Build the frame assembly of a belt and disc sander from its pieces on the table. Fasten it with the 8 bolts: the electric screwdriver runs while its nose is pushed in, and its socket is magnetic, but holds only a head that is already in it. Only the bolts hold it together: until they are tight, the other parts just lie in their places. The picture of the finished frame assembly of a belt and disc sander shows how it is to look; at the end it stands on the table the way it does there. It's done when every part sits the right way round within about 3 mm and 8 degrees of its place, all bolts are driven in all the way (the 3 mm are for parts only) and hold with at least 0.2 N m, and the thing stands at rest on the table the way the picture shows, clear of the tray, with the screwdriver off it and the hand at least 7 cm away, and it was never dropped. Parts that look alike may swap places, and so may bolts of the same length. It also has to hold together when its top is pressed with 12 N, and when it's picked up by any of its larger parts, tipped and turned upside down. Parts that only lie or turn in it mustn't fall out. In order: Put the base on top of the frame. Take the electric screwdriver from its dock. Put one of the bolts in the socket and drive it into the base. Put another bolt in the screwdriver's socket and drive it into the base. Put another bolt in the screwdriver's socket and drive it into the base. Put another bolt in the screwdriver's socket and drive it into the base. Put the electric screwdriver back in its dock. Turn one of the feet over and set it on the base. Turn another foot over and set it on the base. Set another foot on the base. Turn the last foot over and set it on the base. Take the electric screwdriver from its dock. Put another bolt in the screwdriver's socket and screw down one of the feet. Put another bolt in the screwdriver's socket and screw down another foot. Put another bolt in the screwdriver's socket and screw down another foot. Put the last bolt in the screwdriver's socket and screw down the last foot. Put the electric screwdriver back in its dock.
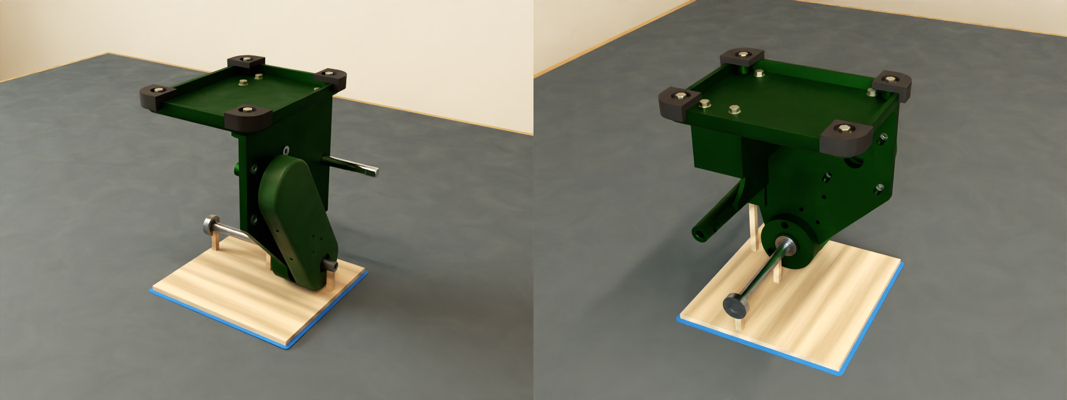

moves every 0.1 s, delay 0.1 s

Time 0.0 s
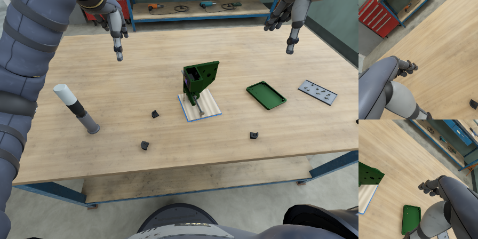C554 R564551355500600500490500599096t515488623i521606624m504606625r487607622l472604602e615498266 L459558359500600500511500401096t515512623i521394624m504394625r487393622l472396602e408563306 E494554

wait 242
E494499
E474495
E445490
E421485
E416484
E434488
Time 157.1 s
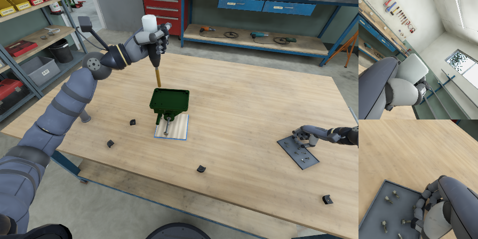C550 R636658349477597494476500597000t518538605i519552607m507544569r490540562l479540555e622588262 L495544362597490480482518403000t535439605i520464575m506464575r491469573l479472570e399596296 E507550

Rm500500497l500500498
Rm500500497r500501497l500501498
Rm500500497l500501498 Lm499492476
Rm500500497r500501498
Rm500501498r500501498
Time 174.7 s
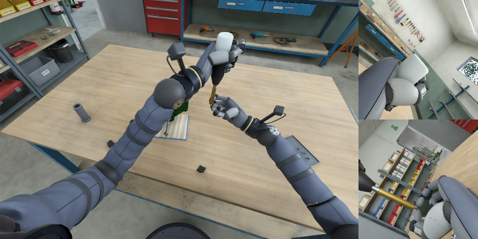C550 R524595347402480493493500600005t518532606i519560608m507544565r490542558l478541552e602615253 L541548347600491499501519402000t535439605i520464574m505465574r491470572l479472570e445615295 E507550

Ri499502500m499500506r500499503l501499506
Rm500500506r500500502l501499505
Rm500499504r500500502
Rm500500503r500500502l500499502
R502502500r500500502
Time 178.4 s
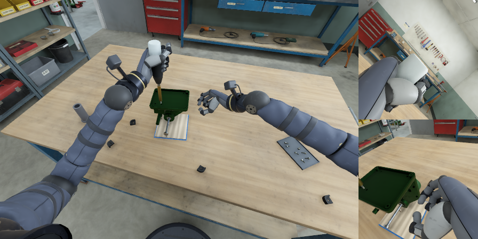C550 R518613361428569496495500600006t517532607i518563608m506543574r490540566l478539560e612583281 L496561370595492530531517406000t536436603i520465574m505467574r491471571l479474569e413615284 E507550

Ll499487477
hold
Lr499488475
Lt498490494l500487478
hold
hold
Lm500490476l499488478
Lt497489493
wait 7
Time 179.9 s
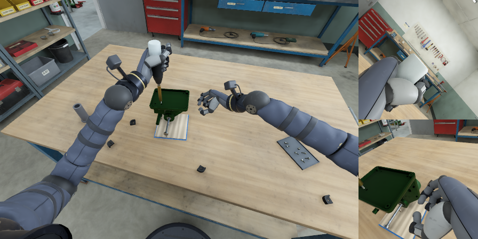C550 R518613361428569496495500600006t517532607i518563608m506543574r490540566l478539560e612583281 L496561370595492530531517406000t535436603i520465574m506467574r491471571l480473569e413615284 E507550

Lt498490493
Ll499488479
hold
Lt498490494
hold
Ll498488479
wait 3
L501500500l499488479
L502501501
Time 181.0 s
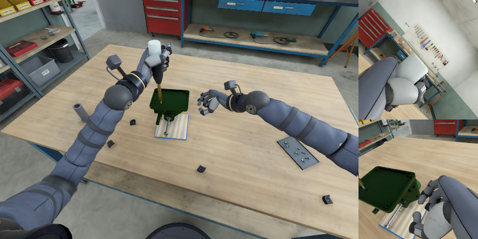C550 R518613361428569496495500600006t517532607i518563608m506543574r490540566l478539560e612583281 L496561370595492530531517406000t536437603i520465574m506467574r491471571l480473569e413615284 E507550

L503502501
L503502501
L502502501
hold
L500500499
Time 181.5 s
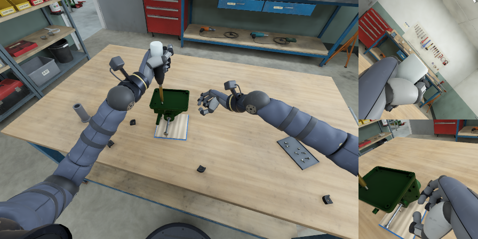C550 R518613361428569496495500600006t517532607i518563608m506543574r490540566l478539560e611583281 L497562371595492530531517406000t536437603i520465574m506467574r491471571l480473569e415616285 E507550

L500501499
L500501499
hold
L500501500i501491477
hold
Lt499490493
hold
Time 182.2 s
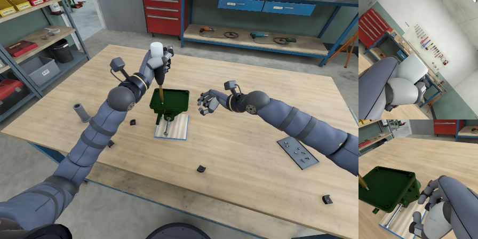C550 R518613361428569496495500600006t517532607i518563608m506543574r490540566l478539560e611583281 L497562371595493530531517406000t536436603i520465574m506467573r491471571l480473569e415616284 E507550

Lm499490477
Lt498490494r498487475l498488480
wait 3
L499499500
L500498500
L499497499m500490477
L498497498
L498497498
hold
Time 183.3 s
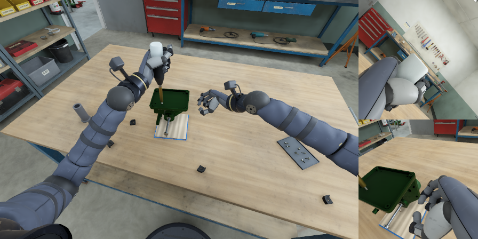C550 R518613361428569496495500600006t517532607i518563608m506543574r490540566l478539560e612583281 L497562370595492530531517406000t536436603i520465574m506467573r491472571l480473569e414616284 E507550

L499499499t497490494
L499501499
L500502499
hold
hold
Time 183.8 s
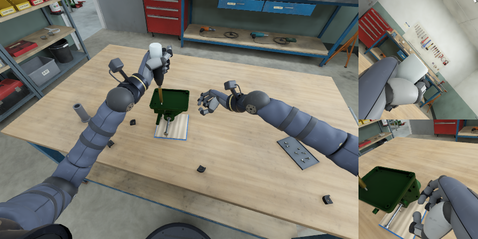C550 R518613361428569496495500600006t517532607i518563608m506543574r490540566l478539560e612583281 L496563370595492530531517406000t536436603i520465574m506467573r491472571l480473569e414616283 E507550

L500499500t498489493
hold
Ll499488479
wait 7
L500500499
L500502500l498488479
L501502500
L501500501m499490478
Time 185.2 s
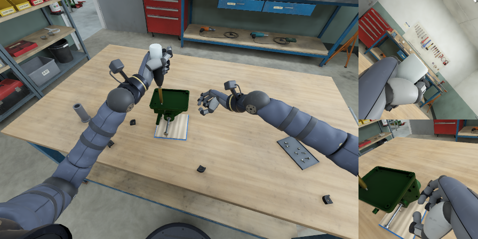C550 R518613361428569496495500600006t517532607i518563608m506543574r490540566l478539560e612583281 L497564370595492530531517406000t536436603i520465574m506467573r491472570l480473569e414617283 E507550

L502499502
L502499502
hold
L501499501t498489493
hold
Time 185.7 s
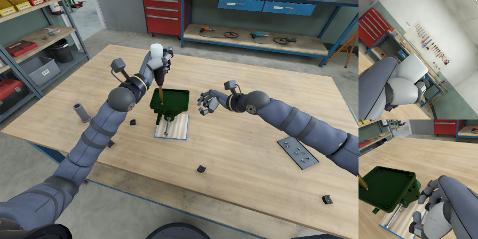C550 R518613361428569496495500600006t517532607i518563608m506543574r490540566l478539560e612583281 L497564371595493530531517406000t536436603i520465574m505467573r491472570l480473569e415616284 E507550

L500499500501500500500m500489478
hold
Lt497489492
hold
hold
hold
Lr499487476
hold
hold
L501499500
Lt498490494
hold
Lm500489479
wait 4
Lm499489479
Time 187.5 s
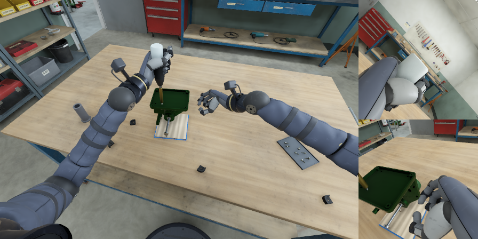C550 R518613361428569496495500600006t517532607i518563608m506543574r490540566l478539560e612583281 L497564372595493530531517406000t536436603i520465574m506467573r492472570l480473569e415616284 E507550

Lr498487476
hold
hold
hold
hold
hold
Lm500489479
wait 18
Lt497490493
hold
hold
Lm499489480
hold
hold
hold
hold
Lt498490494
hold
Li502491477
Lm500489480
hold
hold
hold
Li501491477
hold
hold
hold
hold
hold
hold
hold
Ll499488479
hold
hold
hold
hold
hold
hold
Ll498488480
hold
hold
L500499499
L500498498
L500498497
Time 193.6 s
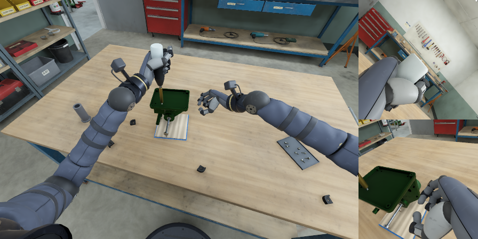C550 R518613361428569496495500600006t517532607i518563608m506543574r490540566l478539560e612583281 L497564371595493530531517407000t536436603i520465574m506467573r491472570l480473569e415616284 E507550

L500499498
L500500499i501491477
L500502500t498490493
hold
hold
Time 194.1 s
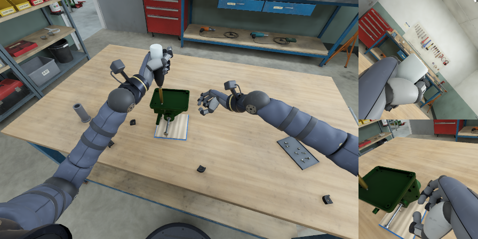C550 R518613361428569496495500600006t517532607i518563608m506543574r490540566l478539560e612583281 L497564371595492530531517407000t536436603i520465574m506467573r491472570l480473569e415617283 E507550

hold
hold
hold
Lt497490494
hold
hold
hold
hold
Lm499489480
Li500491477
hold
hold
hold
hold
hold
Li501491477m500489480
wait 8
L500499500
L500498500
L500497500
Li502491477
L501498499
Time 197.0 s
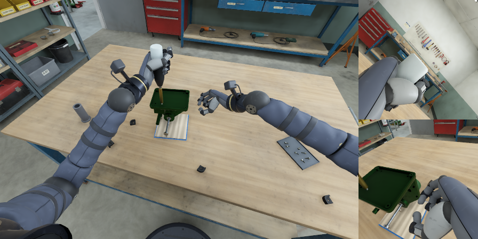C550 R518613361428569496495500600006t517532607i518563608m506543574r490540566l478539560e612583281 L497564371595493530531517407000t536436603i519465574m505467573r491472570l480473569e415617283 E507550

L501500499
L501501499
Ll499488479
L501500500
hold
hold
hold
Li501491478
Ll498488480
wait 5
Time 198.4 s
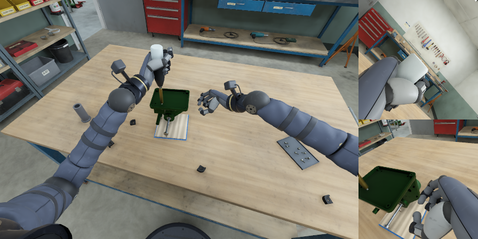C550 R518613361428569496495500600006t517532607i518563608m506543574r490540566l478539560e612583281 L497564371595493530531517407000t536435602i520465574m506467573r491472570l480473569e415617284 E507550

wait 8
Lt498490493
hold
hold
hold
hold
L500499500
L500497499
L499497499t497490494
L498497500
hold
hold
L500500500
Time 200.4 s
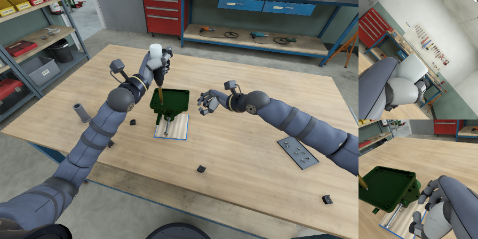C550 R518613361428569496495500600006t517532607i518563608m506543574r490540566l478539560e612583281 L496564371595492530531517407000t536436602i520465574m506467573r491472570l480473568e414617283 E507550

L500502500
hold
L500500499t498490494
Lm499489481e497498501
hold
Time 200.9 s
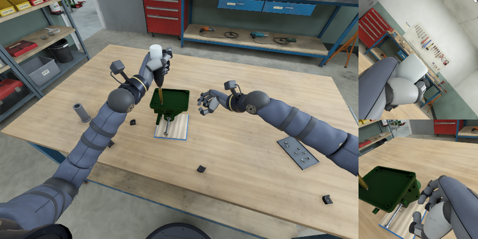C550 R518613361428569496495500600006t517532607i518563608m506543574r490540566l478539560e612583281 L496564371595492530531517407000t536436603i520465574m506467573r491472570l480473568e414617283 E507550

hold
hold
hold
hold
hold
Lt497490493i501491477
Lm500489480
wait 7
Lt497491494
hold
hold
hold
hold
Ll498488479
hold
hold
hold
hold
hold
Ll499488479
hold
hold
hold
Lt498491495
Lm499489480
hold
Ll498488480
hold
hold
hold
hold
Lm500489480
hold
hold
hold
hold
Lt497490494r499487477
hold
hold
Lt497490493
Lr498487477
R504502498500501500500 L501500500
R509506497500502500500e507498494 L502501500
R520512494500503500500 L502502500
R532519491500505500500 L502503501
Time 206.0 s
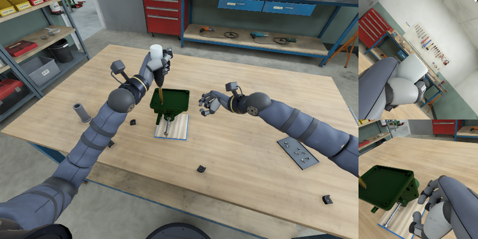C550 R520614360428569497496500600006t517532607i518563608m506543574r490540566l478539560e613582280 L497564371595493530531517407000t536436602i520465574m506467573r491472570l480473568e414616284 E507550

R539524489500507499500 L502504501
R542524488500508498500
R544522489500508497500 L501503501
R544521489500508497500
R545520488499508496500 L500503501
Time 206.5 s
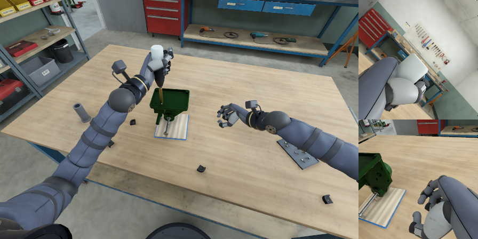C550 R541626355430571507509500600006t517532607i518563608m506543574r490540566l478539560e623583265 L497565371595494530531518407000t536435602i520465574m506467573r491472570l480473568e414616284 E507550

R546519488498508496500 Lt498491494
R547517489498508495500e513488476 L501503501
R547516488498508494500
R547514488498508493500
R547513488498509493500 L500504501
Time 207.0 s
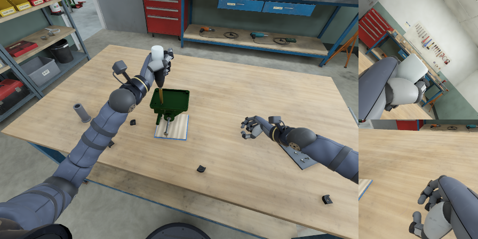C550 R567636349438577515525501597006t517532607i518563608m506543574r490540566l478539560e630579251 L497565371595494530531518407000t536435602i520465574m506467573r491472570l480473568e414616284 E507550

R547511488497508493500
R547510488496508492500 Lm499489480
R547510488496508492500 L501504501
R547509488496507492500
R548507488496507491500
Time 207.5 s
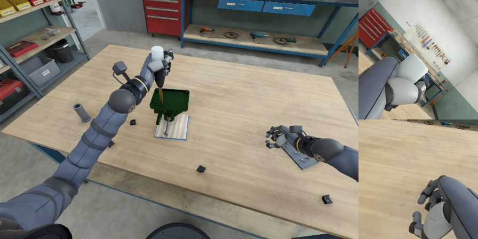C550 R597643341454587519541501591006t517532607i518563608m506543574r490540566l478539560e635571239 L497566371595494530531518407000t536435602i520465574m505467573r491472570l480473568e414617284 E507550

R549506488495507490500
R548505489495507490500 L500503501
R547506489495507490500
R542509490495506491500 L500504501
R534511492496504492500 Lt497491495
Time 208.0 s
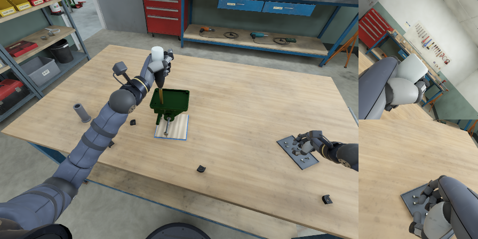C550 R624647334473595516553501585006t517532607i518563608m506543574r490540566l478539560e637566234 L497566371595494530531518407000t536435602i520465574m505467573r491472570l480473568e414617283 E507550

R521512495497502495500
R508513498
R501510500500501499500e500502504 L500504501
Ll499488479
R500500501500500500500
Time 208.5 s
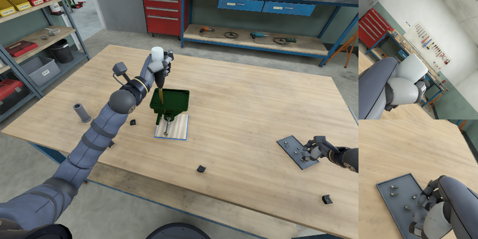C550 R632652332480597514556500583006t517532607i518563608m506543574r490540566l478539560e636566235 L497566371595494530531518407000t536436603i520465574m505467573r491472570l480473568e414617284 E507550

L501503501m500489480
L501504501
hold
Ll498488480
hold
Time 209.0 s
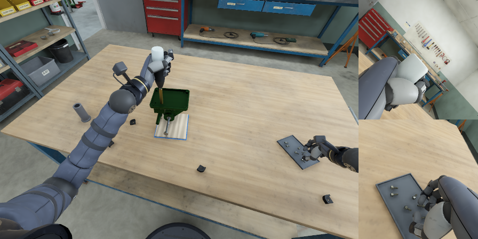C550 R632652332480597514556500583006t517532607i518563608m506543574r490540566l478539560e637566235 L497566371595494531531518407000t536436603i520465574m506467573r491472570l480472568e414617283 E507550

hold
hold
L500502501
L499500501
L499499501
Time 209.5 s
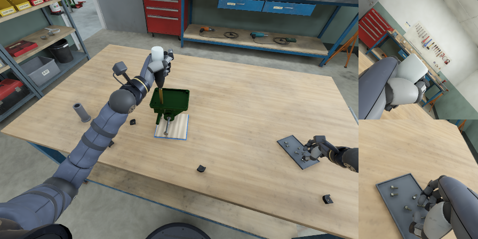C550 R632652332480597514556500583006t517532607i518563608m506543574r490540566l478539560e636566235 L497566371595494530531518407000t536436603i520465574m506467573r491472570l480473568e414617283 E507550

L498498500m500489479
hold
L499499500
Lt498490494
hold
hold
Lt497490493m499489480
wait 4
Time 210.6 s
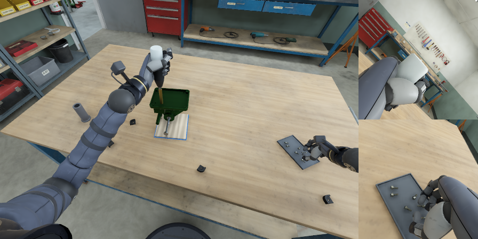C550 R632652332480597514556500583006t517532607i518563608m506543574r490540566l478539560e637566235 L496565371595493530531517407000t536436603i520465574m506467573r491472570l480473568e414617283 E507550

hold
hold
hold
hold
hold
hold
Lt497491494
hold
Lm500489480
hold
hold
Lt498491495
hold
hold
hold
hold
hold
hold
hold
hold
Lt497490494
hold
hold
hold
hold
hold
hold
hold
hold
hold
Lt497490493
hold
hold
hold
hold
hold
Lm499489480
hold
hold
hold
Lt498491494
hold
hold
Lm500489480
hold
hold
hold
hold
Lt497491495
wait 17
R499501501
R497504502500499500500
R495508503500498500500
R494511504500497500500 Lt498490494
R495510503
R497508502500499500500
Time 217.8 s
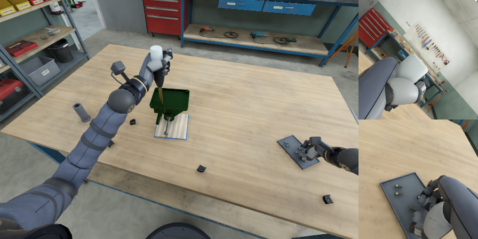C550 R630655333479597513553500585006t517532607i518563608m506543574r490540566l478539560e636569237 L497565371595493530531517407000t536436603i520465574m506467573r491472570l480473568e414617283 E507550

R499506501
R499506499
hold
Rt500502500i500499502 Lt497490493
Rt500505500i500497501
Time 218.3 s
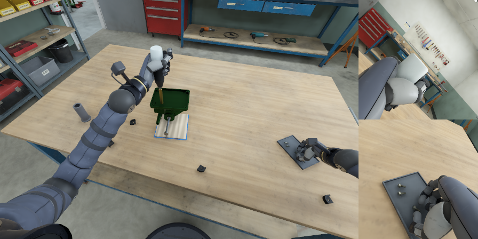C550 R630657334479597514553499585006t517532607i518562607m506543574r490540566l478539560e636570238 L497565371595492530531517407000t537436603i520465574m506467573r491472570l480473568e415617283 E507550

Ri500496501
Ri500496501
Ri500496501
Rt500501500i500496501
Rt500496500i501495500
